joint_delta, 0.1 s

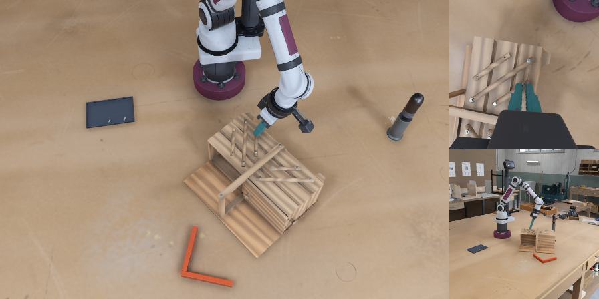R joints -21 23 112 -31 69 150, 301 74 145, -16 -24 -96, -64 77 -9, 6. Camera 879 -82 1090, -49 5 -87, 13 99 -1

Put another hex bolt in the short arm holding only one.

R500502501502495502499
